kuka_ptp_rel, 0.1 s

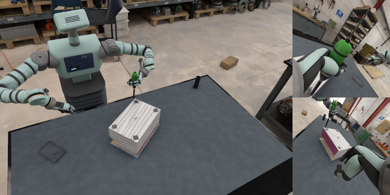R joints 67 67 -43 105 131 -79 11, 469 -146 296, -16 15 -98, 43 90 6, 4, tips 15 27 90, 15 52 92, 5 36 62. L joints -6 72 16 125 141 -43 44, 389 244 335, -8 -98 -20, -100 7 7, 0, tips 12 -35 103, 17 -39 104, 4 -37 101. Torso joints 248. Base. Camera 1314 -112 1151, -64 34 -69, 42 90 5

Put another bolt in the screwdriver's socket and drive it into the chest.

R: GRIP(4.6)
L: PTP_REL {A1 0.31, A2 -0.15, A3 -0.37, A4 -0.35, A5 0.03, A6 -0.18, A7 -0.22}
